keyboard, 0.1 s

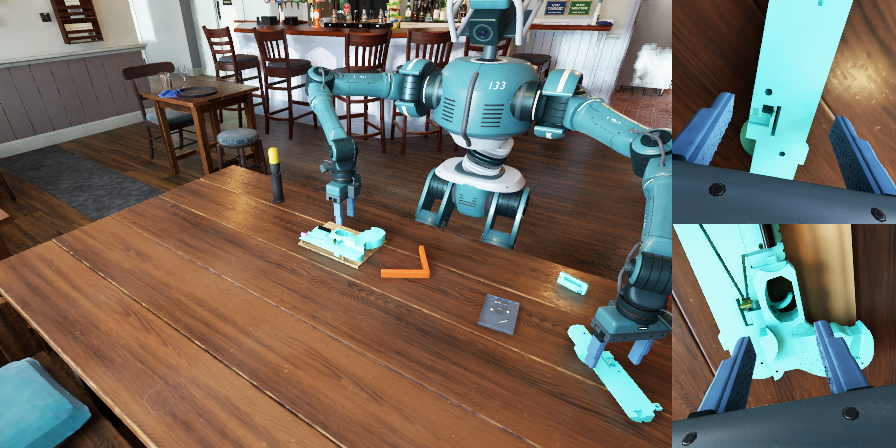R 13 576 1020, 2 100 0, 59 -2 80, 49. L 525 626 523, 0 100 1, -100 0 -8, 78. Base. Camera 1443, -1 51 86, 100 3 0

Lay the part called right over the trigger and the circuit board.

L> f2
